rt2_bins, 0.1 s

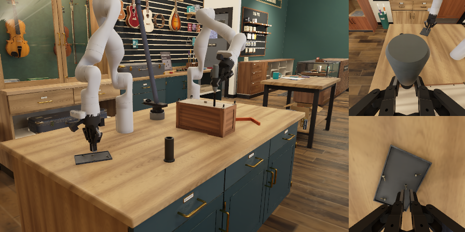R 240 -662 49, 1 0 -100, -100 7 -1, 10. L 481 -57 294, -1 -75 -66, -100 0 0, 30. Camera 1226 -1304 464, -62 75 -24, 77 64 1

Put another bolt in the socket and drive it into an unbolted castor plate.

0 128 128 128 128 128 128 225 128 128 128 128 128 128 255
